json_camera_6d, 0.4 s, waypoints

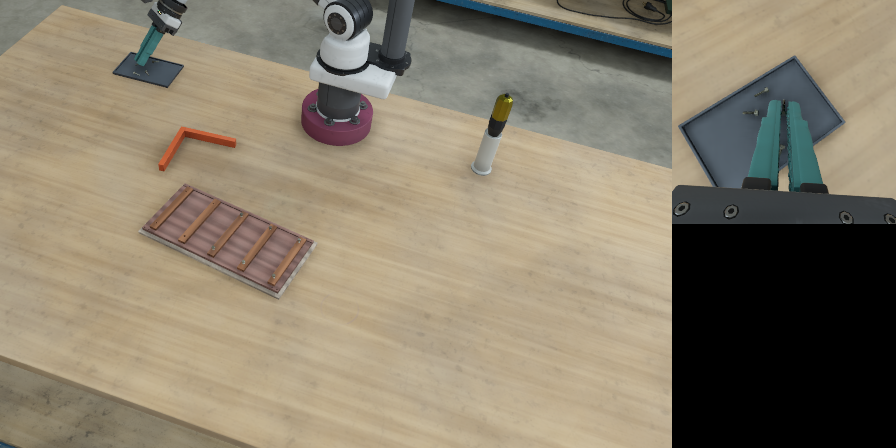R -490 -415 1636, -58 76 31, -58 -64 50, 6. Camera 1781, 9 -66 -75
{"arm": {"position": [-0.490, -0.415, 1.636], "rotation": [-0.578, -0.109, -0.809, -0.579, -0.644, 0.500], "gripper": 0.006}}

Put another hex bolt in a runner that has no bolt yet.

{"arm": {"position": [-0.456, -0.365, 1.549], "rotation": [-0.474, 0.272, -0.838, -0.823, -0.475, 0.312], "gripper": 0.001}}
